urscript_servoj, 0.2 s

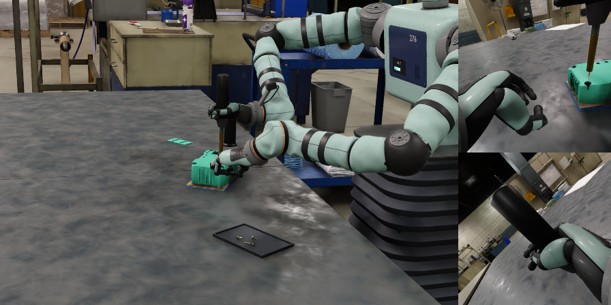R joints 79 47 -105 109 0 -96 -115, 568 -81 209, 70 72 2, 72 -70 -2, 0, tips 13 47 99, 20 42 104, 4 29 100. L joints 48 32 -53 89 50 -42 71, 547 -5 72, -3 -58 -81, -97 20 -11, 5, tips 14 -26 90, 15 -53 91, 5 -36 62. Torso joints 247. Base. Camera 919 1482 566, -24 -93 -27, -97 24 3
servoj([1.3856, 0.8118, -1.8312, 1.9067, 0.0085, -1.6822, -2.0114]) # right
rq_move(255) # right
set_thumb([0.013, 0.047, 0.099]) # right
set_index([0.020, 0.042, 0.104]) # right
set_middle([0.004, 0.029, 0.100]) # right
servoj([0.8443, 0.5669, -0.9245, 1.5540, 0.8702, -0.7353, 1.2454]) # left
rq_move(238) # left
set_thumb([0.014, -0.026, 0.090]) # left
set_index([0.015, -0.053, 0.091]) # left
set_middle([0.005, -0.036, 0.062]) # left
set_torso([0.247])
set_base([0.000, 0.000, 0.0000])

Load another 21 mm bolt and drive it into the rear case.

servoj([1.3755, 0.8000, -1.8314, 1.8994, 0.0076, -1.6886, -2.0124]) # right
set_thumb([0.013, 0.039, 0.102]) # right
set_index([0.018, 0.036, 0.102]) # right
set_middle([0.005, 0.036, 0.104]) # right
rq_move(239) # left
set_middle([0.005, -0.036, 0.063]) # left
set_base([0.000, 0.000, 0.0001])
